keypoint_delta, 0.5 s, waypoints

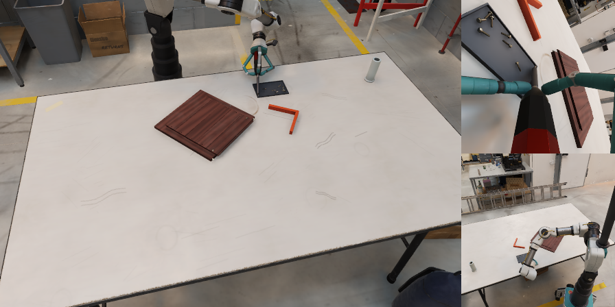R 134 982 1309, -6 36 -93, -87 -48 -14, 17, tips 0 -16 166, 10 5 166, -15 9 167. Base. Camera 1783, 1 76 66, 100 -1 0

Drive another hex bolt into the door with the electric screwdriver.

R500523503487468489513482496t500514492i499498499m512483488 B500500500
